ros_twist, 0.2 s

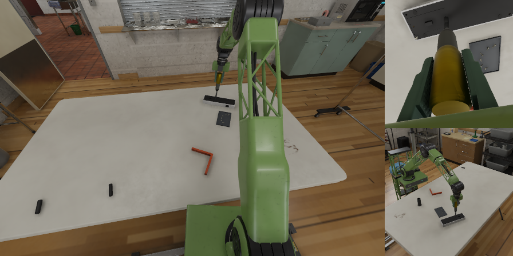R 976 42 189, -13 4 -99, -23 -97 -1, 34. Base. Head 2 48. Camera 19 197 747, 67 2 -74, 3 -100 0

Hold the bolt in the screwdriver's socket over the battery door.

twist: {linear: {x: 0.000, y: 0.000, z: -0.008}, angular: {x: 0.00, y: 0.00, z: -0.05}}
gripper: {position: 0.025}
cmd_vel: {linear: {x: 0.000, y: 0.000}, angular: {z: 0.00}}
head: {pan: 0.00, tilt: 0.00}
